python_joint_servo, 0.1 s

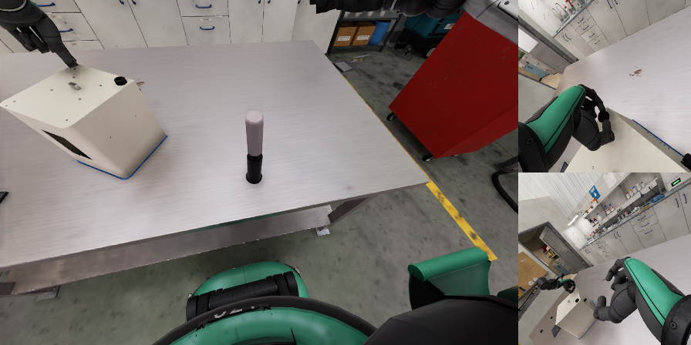R joints 99 78 -75 105 145 -32 25, 563 -183 360, 0 97 -26, 100 2 8, 20, tips 17 22 107, 17 71 108, 7 44 74, -10 40 66, -21 39 59. L joints 104 43 -79 71 56 -81 57, 701 318 201, -1 0 -100, -86 -50 1, 10, tips 18 -29 106, 18 -62 108, 7 -45 65, -10 -42 58, -21 -41 53. Torso joints 171. Base. Camera 170 -18 439, 51 -15 -85, -21 -98 5
right.servo_j([1.729, 1.359, -1.314, 1.839, 2.523, -0.556, 0.443])
right.gripper.move(0.020)
right.move_thumb(0.017, 0.022, 0.107)
right.move_index(0.017, 0.071, 0.108)
right.move_middle(0.007, 0.044, 0.074)
right.move_ring(-0.010, 0.040, 0.066)
right.move_little(-0.021, 0.039, 0.059)
left.servo_j([1.808, 0.754, -1.371, 1.234, 0.977, -1.418, 0.988])
left.gripper.move(0.010)
left.move_thumb(0.018, -0.029, 0.106)
left.move_index(0.018, -0.062, 0.108)
left.move_middle(0.007, -0.045, 0.065)
left.move_ring(-0.010, -0.042, 0.058)
left.move_little(-0.021, -0.041, 0.053)
torso.move(0.171)
base.move(0.000, 0.000, 0.000)

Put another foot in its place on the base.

right.servo_j([1.728, 1.361, -1.312, 1.838, 2.525, -0.560, 0.441])
left.servo_j([1.804, 0.761, -1.370, 1.244, 0.973, -1.413, 0.994])
left.gripper.move(0.006)
left.move_thumb(0.018, -0.030, 0.105)
left.move_index(0.018, -0.058, 0.106)
left.move_ring(-0.011, -0.042, 0.058)
left.move_little(-0.021, -0.040, 0.053)
